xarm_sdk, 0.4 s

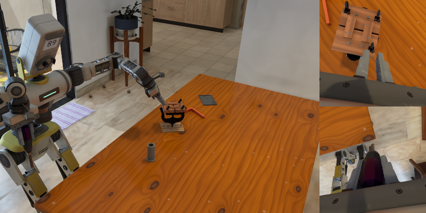R 301 -289 324, 1 0 -100, -5 -100 0, 32. L 455 465 195, 45 36 -82, 62 -78 0, 15. Base. Camera 1190 -887 993, -43 77 -47, 86 50 3
right.set_servo_cartesian([301.1, -288.7, 323.5, -179.8, -0.7, -2.8])
right.set_gripper_position(249)
left.set_servo_cartesian([455.2, 465.3, 194.6, -180.0, -35.3, 38.7])
left.set_gripper_position(116)
base.move(0.0, 0.0, 0.0)

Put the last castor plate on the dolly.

right.set_servo_cartesian([300.6, -288.6, 325.9, -179.8, -0.5, -2.8])
right.set_gripper_position(171)
left.set_servo_cartesian([425.5, 410.8, 210.6, -179.9, -5.9, 38.6])
